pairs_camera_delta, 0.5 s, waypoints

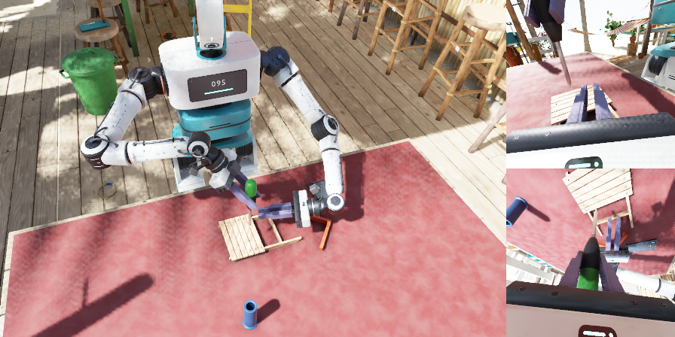R 4 100 1220, 61 65 45, 25 -70 67, 35. L 30 158 1361, -98 13 14, 0 -73 68, 14. Base. Camera 1186, 1 -69 -72

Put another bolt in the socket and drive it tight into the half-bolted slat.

R: position x=-19 y=+72 z=-12 rotation rx=-0.3 ry=+1.3 rz=+1.4 grip=-35 | L: position x=-45 y=+42 z=+0 rotation rx=+4.1 ry=+10.3 rz=-30.2 grip=-13 | base forward=+0 left=+0 turn_left=+0.0
